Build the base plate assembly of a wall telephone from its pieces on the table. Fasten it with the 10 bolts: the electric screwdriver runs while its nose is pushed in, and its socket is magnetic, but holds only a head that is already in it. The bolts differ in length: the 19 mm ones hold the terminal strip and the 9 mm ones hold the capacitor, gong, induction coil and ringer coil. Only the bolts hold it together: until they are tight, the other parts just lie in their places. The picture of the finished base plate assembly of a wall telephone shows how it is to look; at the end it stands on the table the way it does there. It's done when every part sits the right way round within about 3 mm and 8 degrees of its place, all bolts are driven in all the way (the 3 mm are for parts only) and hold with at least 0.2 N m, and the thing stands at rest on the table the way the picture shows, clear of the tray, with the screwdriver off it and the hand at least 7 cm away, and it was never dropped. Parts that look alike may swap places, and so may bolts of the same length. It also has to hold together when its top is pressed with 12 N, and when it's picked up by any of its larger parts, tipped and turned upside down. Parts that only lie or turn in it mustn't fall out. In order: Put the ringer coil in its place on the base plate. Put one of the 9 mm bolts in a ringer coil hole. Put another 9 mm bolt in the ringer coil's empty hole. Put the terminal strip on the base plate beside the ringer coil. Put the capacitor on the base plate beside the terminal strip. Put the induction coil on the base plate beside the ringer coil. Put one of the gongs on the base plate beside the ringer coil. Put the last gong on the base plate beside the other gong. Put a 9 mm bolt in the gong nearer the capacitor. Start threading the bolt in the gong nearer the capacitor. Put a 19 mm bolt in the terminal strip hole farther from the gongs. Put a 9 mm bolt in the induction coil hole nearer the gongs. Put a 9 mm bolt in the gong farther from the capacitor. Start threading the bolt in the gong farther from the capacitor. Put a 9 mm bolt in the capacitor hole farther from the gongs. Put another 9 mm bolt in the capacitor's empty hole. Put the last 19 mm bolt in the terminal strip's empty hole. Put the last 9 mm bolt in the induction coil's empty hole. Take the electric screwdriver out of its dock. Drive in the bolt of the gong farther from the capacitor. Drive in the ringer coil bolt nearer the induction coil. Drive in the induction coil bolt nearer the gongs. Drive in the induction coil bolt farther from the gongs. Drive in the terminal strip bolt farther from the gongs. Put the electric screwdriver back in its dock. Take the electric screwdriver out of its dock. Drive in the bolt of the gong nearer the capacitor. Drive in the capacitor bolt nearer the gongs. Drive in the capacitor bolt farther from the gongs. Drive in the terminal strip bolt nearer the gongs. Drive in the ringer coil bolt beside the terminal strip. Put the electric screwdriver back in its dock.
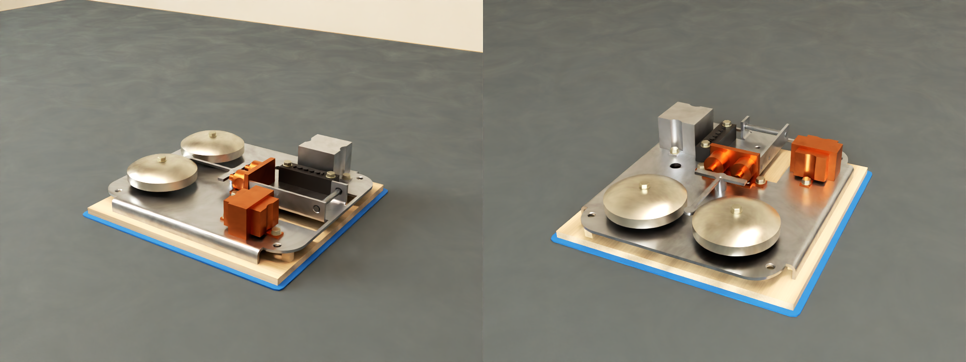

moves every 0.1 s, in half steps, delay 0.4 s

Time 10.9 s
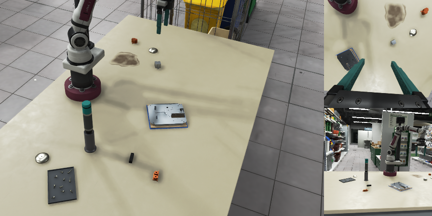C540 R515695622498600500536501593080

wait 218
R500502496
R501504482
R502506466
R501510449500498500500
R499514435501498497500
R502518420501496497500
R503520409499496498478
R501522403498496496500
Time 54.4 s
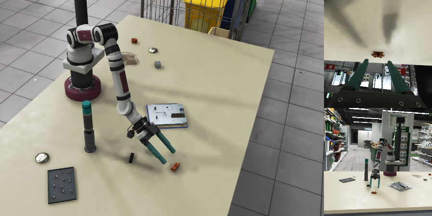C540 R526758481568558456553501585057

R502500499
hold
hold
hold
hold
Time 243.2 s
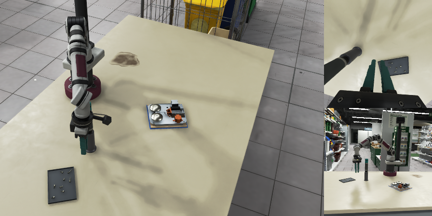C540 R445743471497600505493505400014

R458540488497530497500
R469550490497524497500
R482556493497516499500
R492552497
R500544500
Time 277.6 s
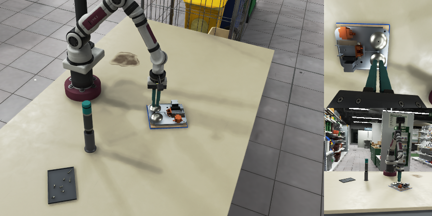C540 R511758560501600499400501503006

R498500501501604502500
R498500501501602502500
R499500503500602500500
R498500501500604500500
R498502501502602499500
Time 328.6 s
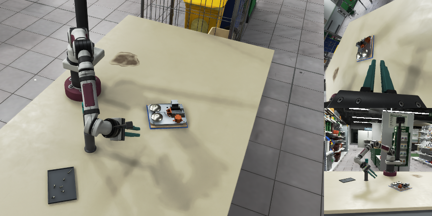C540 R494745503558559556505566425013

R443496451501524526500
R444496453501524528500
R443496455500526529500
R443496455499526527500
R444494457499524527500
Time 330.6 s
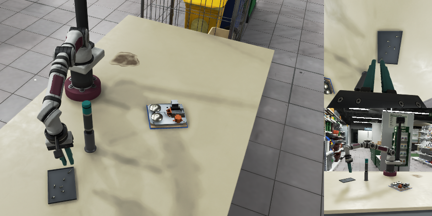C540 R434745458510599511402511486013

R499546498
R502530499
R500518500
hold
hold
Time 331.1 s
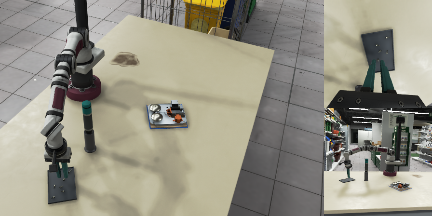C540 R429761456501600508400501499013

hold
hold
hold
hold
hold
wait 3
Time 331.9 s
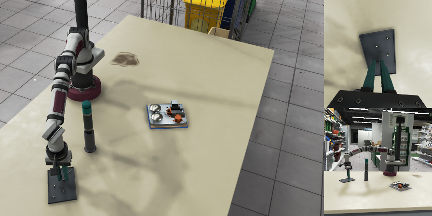C540 R429764456501600508400501499013

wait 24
R499506498
R499512498500498500500
R499514498
R499510498
R499506498
R501504497
hold
hold
R500502500500500500487
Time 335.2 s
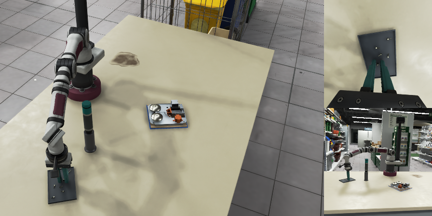C540 R429766456501600508400501498013

hold
hold
R500502500
hold
hold
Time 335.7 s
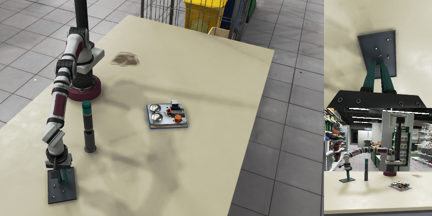C540 R429767455501600508400501498012

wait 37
R500494500
R499480503
R499462503
R501444502502498499500
R512432503500492496500
R530430509497482488500
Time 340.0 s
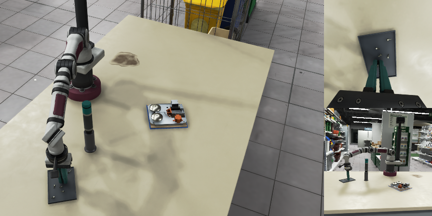C540 R429766455501600508400501498006

R546434515496474482500
R554442518495472478500
R558454522495472478500
R561464530493470479500
R565472533492470477500
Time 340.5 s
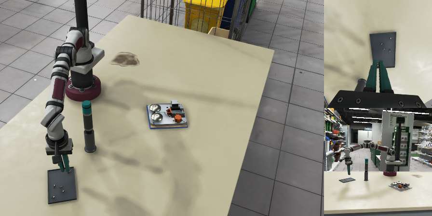C540 R433749456506600506401506488006

R565476533492472477500
R567480534491472475500
R573482536491472475500
R577486536489474476500
R582492538488474477500
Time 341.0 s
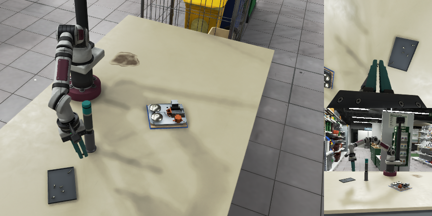C540 R450738464524597503411523461006

R585494543487474475500
R581494549485474476500
R578492557485476476500
R580492563485476476500
R578496568484476474500
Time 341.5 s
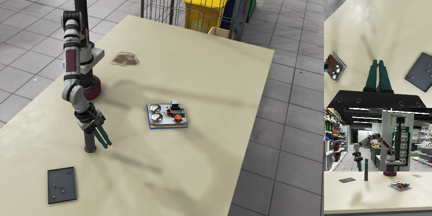C540 R470734474544590501430534437006

R571498576484476474500
R563496577485476476500
R560492576485476476500
R557490573487478475500
R552490569487480475500
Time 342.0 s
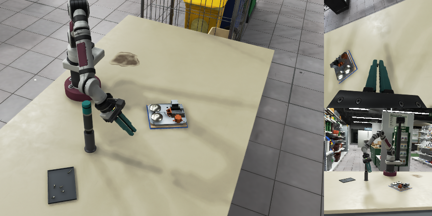C540 R492733490562578499454536419006

R549494566487480475500
R547500562487480475500
R547506562487480475500
R548510560487480475500
R550514559487482475500
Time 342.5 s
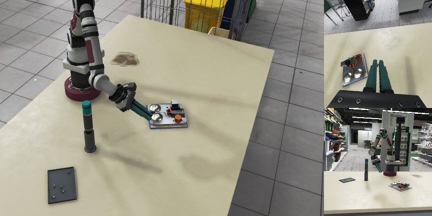C540 R507730510578563503479530407006

R548518560486482473500
R545524557488482473500
R542530556488486473500
R538536551486490473500
R532542547485494476500
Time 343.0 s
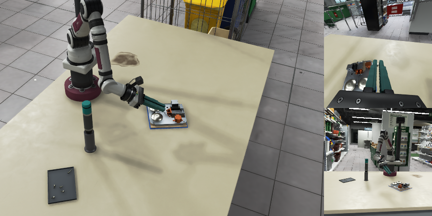C540 R520733527589545510501519402006

R525552537485498480500
R516564526488500488500
R506566515493500494500
R502560504
R500546500
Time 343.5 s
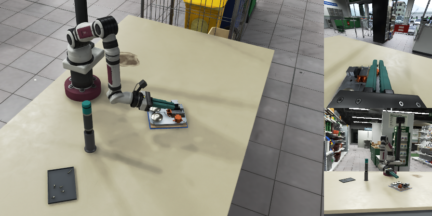C540 R531742541596525514514504401006

R499532498
R499518498
hold
R500502500
hold
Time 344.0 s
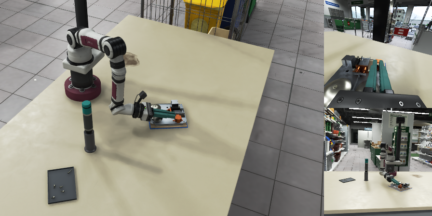C540 R532757543597521513514499401006

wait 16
R501500497
hold
R501502497
hold
R500502500
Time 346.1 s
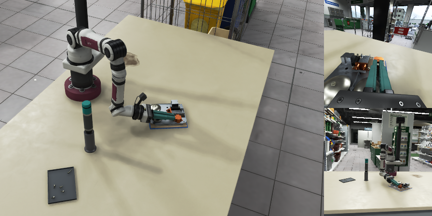C540 R532759543597521513514499401006

hold
R500502500
R500502500
R500502500
R500502500
hold
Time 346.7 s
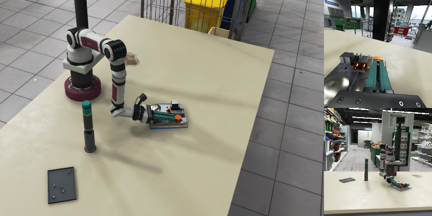C540 R533759542597521513514499401006

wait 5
R500498500
R502496499
hold
R500500500
hold
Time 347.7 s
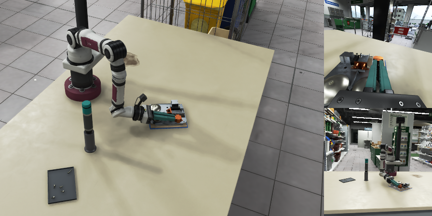C540 R533760542597521513514499401006

R497500499
R499502498
hold
R500504500
hold
R500504500
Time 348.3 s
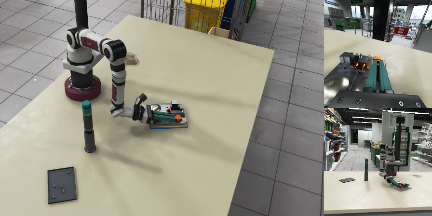C540 R532759542597521513514499401006

hold
R500502500
hold
hold
hold
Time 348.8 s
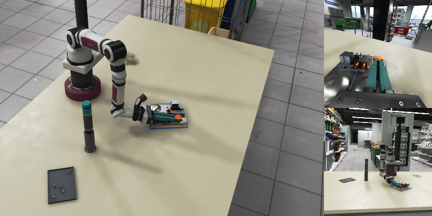C540 R533760542597521513514499401006

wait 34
R500500500500500500514
R500500500500500500505
hold
hold
hold
R491494500
R480484500
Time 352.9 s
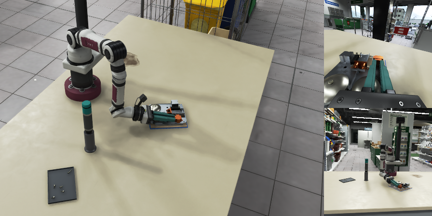C540 R533760542597521513514499401011

R480466500
R488446499
R492432497495492502500
R490426493486482508500
R483432486480478515500
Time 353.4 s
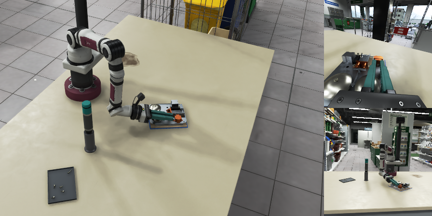C540 R530757542597521513514499401011

R474446476476480519500
R469460465474482520500
R466468458472484521500
R459478448472486521500
R455486439472486521500
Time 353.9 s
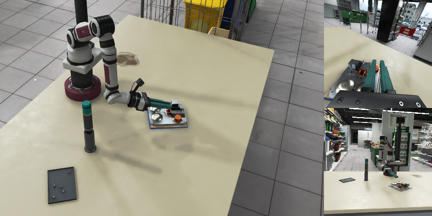C540 R526740540592532521526489404011

R451494430473484523500
R451500423476482524500
R443510420478482525500
R434518420479482527500
R429520420478480525500
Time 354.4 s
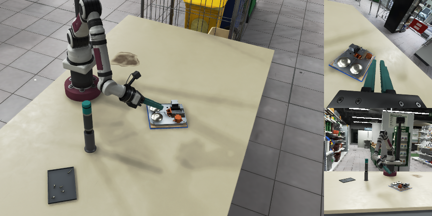C540 R515733526581554523543473414011

R429516420479480522500
R427512419479480522500
R422510419478480520500
R419508422480480520500
R417506425482480519500
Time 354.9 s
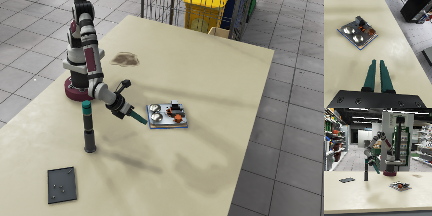C540 R497736505562575523564469430011

R414502429482478519500
R411498432484478518500
R408498436484480518500
R405504439485482520500
R402508443486484522500
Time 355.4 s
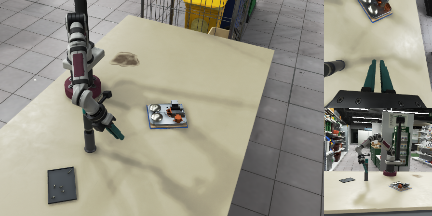C540 R475738484544588519581471450011

R401512445486482524500
R404520446486480524500
R404528446486480522500
R410538450486478522500
R418550453484474523500
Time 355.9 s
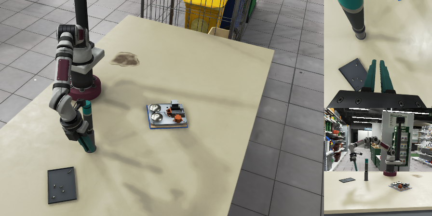C540 R450738467525596513593480469011

R433562462487478519500
R454568475491484515500
R476566486495490509500
R491556495
R500544500
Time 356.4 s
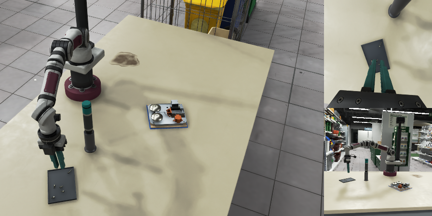C540 R426748454504600504600496491011

R504532498
R503518497
hold
hold
hold
